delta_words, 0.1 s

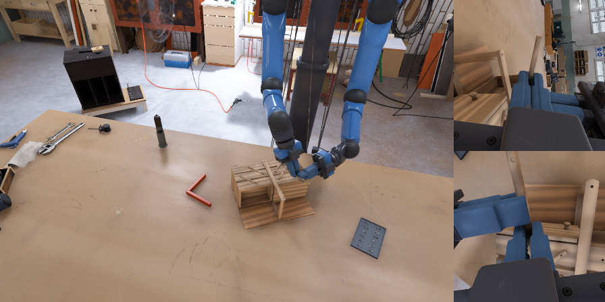R 252 756 722, 34 91 -24, -87 21 -44, 9. L 273 750 694, -87 21 -45, -35 -90 25, 5. Base. Camera 948, -1 67 75, 100 1 0

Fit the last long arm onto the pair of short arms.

R right 0 tipaway 0 close 1 L right 1 tipaway 0 open 12 B500500500
